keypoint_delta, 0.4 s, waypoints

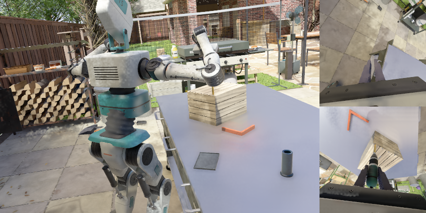R 274 271 1534, 29 82 50, -87 0 50, 34. L -323 313 2045, 18 87 46, 74 -43 52, 12. Base. Camera 1380, -3 29 96, 99 11 0

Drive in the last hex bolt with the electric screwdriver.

R498507500472500517532500484 L500500499499500502499500502 B500500500
